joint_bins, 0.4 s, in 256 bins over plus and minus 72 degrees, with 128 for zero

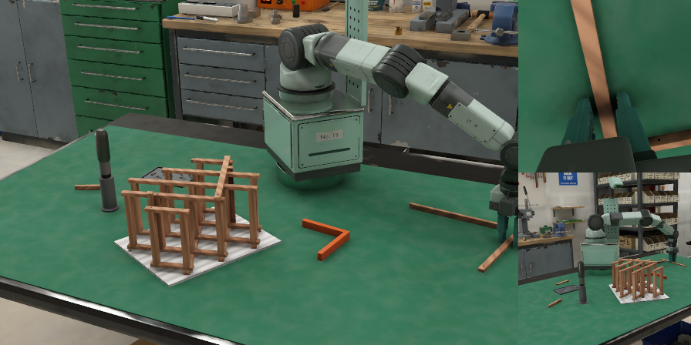R joints -103 84 38 50 -46 58 103, -292 545 15, 0 1 -100, 55 -84 -1, 26. Camera 739 1894 896, -27 -88 -40, -95 31 -3

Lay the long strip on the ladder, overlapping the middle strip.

128 129 128 127 128 128 128 71
